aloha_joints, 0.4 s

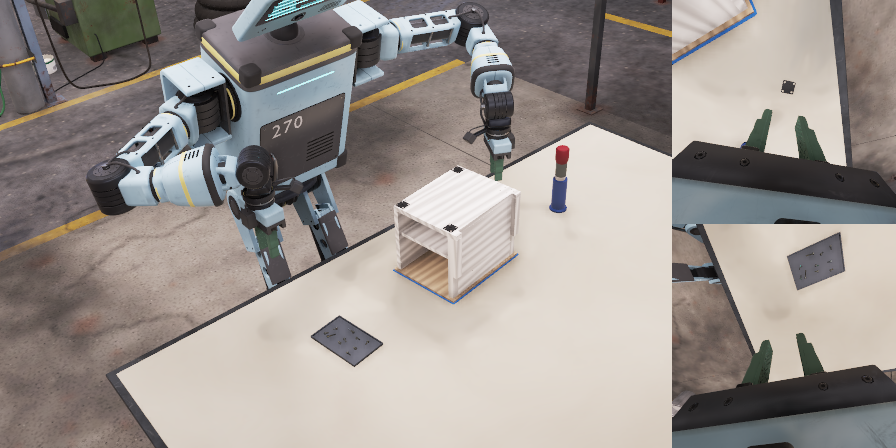R joints 98 66 -77 121 -90 96 -35, 398 -309 263, 0 0 -100, 100 0 0, 35. L joints 95 82 -102 114 -102 69 -86, 358 443 111, -1 1 -100, -86 51 1, 34. Torso joints 476. Base. Camera 1652 -917 1272, -69 44 -57, 59 80 -10
[1.653, 1.431, -1.774, 1.992, -1.782, 1.211, -1.504, 0.31, 1.714, 1.145, -1.342, 2.116, -1.578, 1.678, -0.607, 0.32, 0.476, 0.000, 0.000, 0.000]

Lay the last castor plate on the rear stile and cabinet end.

[1.515, 1.346, -1.824, 1.879, -1.861, 1.038, -1.484, 0.31, 1.714, 1.145, -1.342, 2.116, -1.577, 1.678, -0.607, 0.32, 0.476, 0.000, 0.000, 0.000]
